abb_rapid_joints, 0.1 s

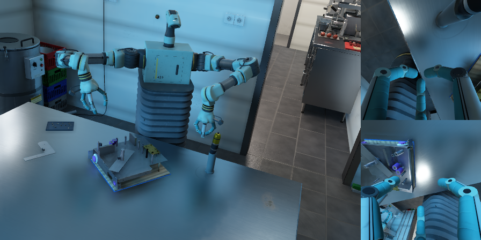R joints 82 81 -66 110 -109 111 -3, 400 -395 239, 9 32 -94, -100 4 -8, 86, tips 0 -57 147, 41 24 147, -42 24 147. L joints 109 31 -121 106 -101 78 27, 476 157 134, -1 0 -100, 94 -33 -1, 15, tips 0 16 133, 14 -8 132, -13 -8 132. Torso joints 326. Base. Camera 2014 -315 1025, -87 19 -46, 16 98 11
T_ROB_R: MoveAbsJ [81.8,80.8,-66.5,109.7,-108.6,111.1,-3.3], vmax, fine, tool0;
T_ROB_R: g_MoveTo 86.1;
T_ROB_R: Set_thumb [0.0,-56.6,146.6];
T_ROB_R: Set_index [41.4,23.8,146.5];
T_ROB_R: Set_middle [-42.4,24.3,146.8];
T_ROB_L: MoveAbsJ [108.7,31.5,-120.9,106.4,-101.2,78.2,26.8], vmax, fine, tool0;
T_ROB_L: g_MoveTo 15.3;
T_ROB_L: Set_thumb [0.0,15.7,132.7];
T_ROB_L: Set_index [13.7,-8.0,132.4];
T_ROB_L: Set_middle [-13.3,-7.7,132.5];
Set_torso [326.3];
Set_base [0.0,0.0,0.0];

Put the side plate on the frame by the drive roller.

T_ROB_R: MoveAbsJ [78.0,82.2,-69.7,103.8,-112.6,108.4,-10.9], vmax, fine, tool0;
T_ROB_R: g_MoveTo 67.3;
T_ROB_R: Set_thumb [0.0,-48.1,146.6];
T_ROB_R: Set_index [30.8,17.8,136.8];
T_ROB_R: Set_middle [-32.3,18.2,138.6];
T_ROB_L: g_MoveTo 15.5;
T_ROB_L: Set_thumb [0.0,15.6,132.7];
T_ROB_L: Set_index [13.1,-8.4,132.6];
T_ROB_L: Set_middle [-13.5,-7.9,132.7];
Set_base [0.0,-0.1,0.0];
